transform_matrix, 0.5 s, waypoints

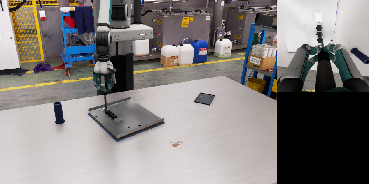R 579 -254 162, 4 -3 -100, -66 -75 -1, 21, tips 0 -20 146, 18 -9 145, 14 12 145, -6 17 144, -17 -1 144. Base. Camera 1704 -528 650, -85 35 -40, 38 93 0
matrix: 0.750 -0.660 0.044 0.579 -0.659 -0.751 -0.029 -0.254 0.052 -0.007 -0.999 0.162; gripper: 0.021; thumb: 0.000 -0.020 0.146; index: 0.018 -0.009 0.145; middle: 0.014 0.012 0.145; ring: -0.006 0.017 0.144; little: -0.017 -0.001 0.144
base: 0.000 0.000 0.000

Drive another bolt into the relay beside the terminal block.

matrix: 0.750 -0.660 0.044 0.579 -0.659 -0.751 -0.029 -0.254 0.052 -0.007 -0.999 0.156; gripper: 0.022; thumb: 0.002 0.011 0.123; index: -0.022 0.008 0.109; middle: -0.013 -0.018 0.112; ring: 0.013 -0.020 0.106; little: 0.025 0.003 0.107
